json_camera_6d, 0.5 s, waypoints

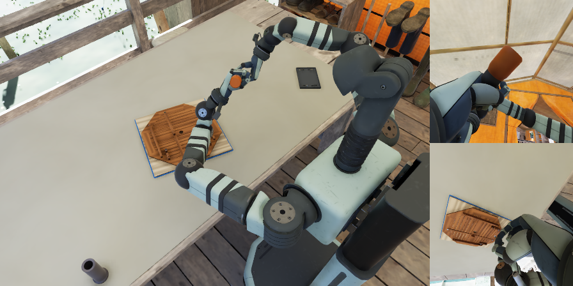R 79 -250 1182, -93 34 15, 37 80 48, 0, tips 15 32 90, 16 44 91, 6 37 58, -8 34 52. L 122 -210 986, 98 -8 -20, 15 92 35, 0, tips 29 -53 87, 16 -31 59, 5 -30 58, -8 -28 52. Base. Camera 994, -4 -62 -79
{"right": {"position": [0.079, -0.250, 1.182], "rotation": [-0.041, -0.497, 0.867, 0.368, 0.799, 0.476], "gripper": 0.000, "thumb": [0.015, 0.032, 0.090], "index": [0.016, 0.044, 0.091], "middle": [0.006, 0.037, 0.058], "ring": [-0.008, 0.034, 0.052]}, "left": {"position": [0.122, -0.210, 0.986], "rotation": [-0.159, 0.374, -0.914, 0.153, 0.923, 0.352], "gripper": 0.000, "thumb": [0.029, -0.053, 0.087], "index": [0.016, -0.031, 0.059], "middle": [0.005, -0.030, 0.058], "ring": [-0.008, -0.028, 0.052]}, "base": [0.000, 0.000, 0.000]}

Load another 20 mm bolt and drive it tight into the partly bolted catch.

{"right": {"position": [0.079, -0.250, 1.182], "rotation": [-0.041, -0.497, 0.867, 0.368, 0.799, 0.476], "gripper": 0.000, "thumb": [0.015, 0.034, 0.090], "index": [0.016, 0.042, 0.091], "middle": [0.006, 0.037, 0.058], "ring": [-0.008, 0.034, 0.051]}, "left": {"position": [0.137, -0.210, 0.994], "rotation": [-0.050, 0.378, -0.924, 0.212, 0.908, 0.360], "gripper": 0.001, "thumb": [0.028, -0.055, 0.085], "index": [0.018, -0.039, 0.048], "middle": [0.005, -0.039, 0.048], "ring": [-0.009, -0.038, 0.044]}, "base": [0.000, 0.000, 0.001]}
